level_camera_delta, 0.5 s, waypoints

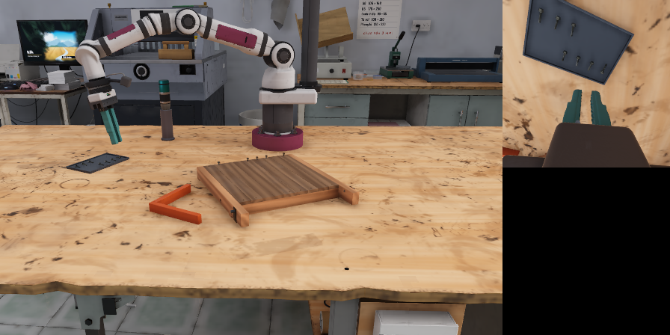R -391 314 1163, 21 98 -3, 20 -1 98, 12. Camera 384, 0 33 94, 100 1 0

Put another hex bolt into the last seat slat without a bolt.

R476529510498529494500
